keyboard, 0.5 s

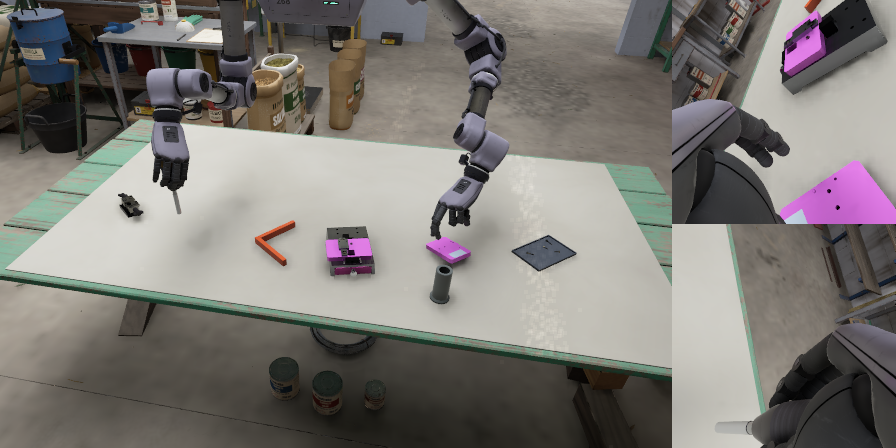R -388 599 1024, -31 95 0, 48 15 -86, 24, tips 15 25 124, 22 64 125, 5 64 125, -12 59 122, -31 59 109. L 314 740 1036, 8 99 -14, 86 0 51, 91, tips 15 6 125, 25 -100 126, 5 -100 125, -11 -40 66, -27 -38 60. Base. Camera 827, 1 58 82, 100 -1 0

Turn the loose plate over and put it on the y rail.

R> x15 L> d1 f14 w1 x1
